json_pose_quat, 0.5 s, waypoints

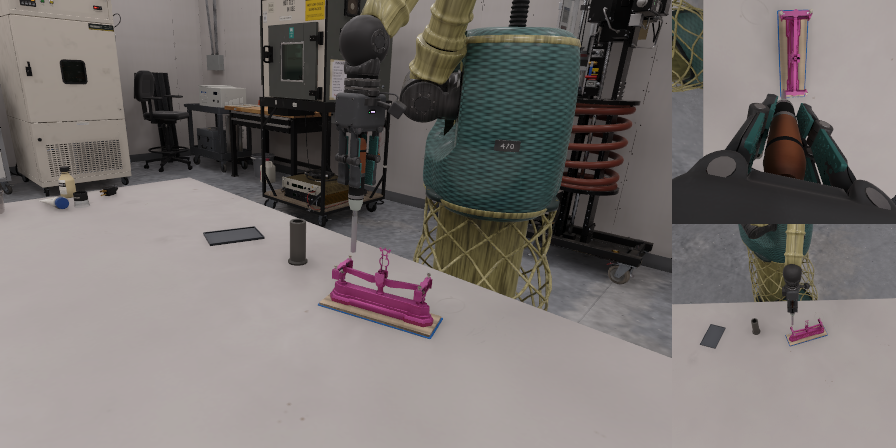R 578 -309 255, 0 -1 -100, 84 -54 1, 28. Camera 1378 -160 429, -92 -22 -32, -24 97 3
{"arm": {"position": [0.578, -0.309, 0.255], "rotation": [0.004, 0.878, 0.478, 0.000], "gripper": 0.028}}

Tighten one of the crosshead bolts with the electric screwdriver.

{"arm": {"position": [0.578, -0.314, 0.250], "gripper": 0.000}}
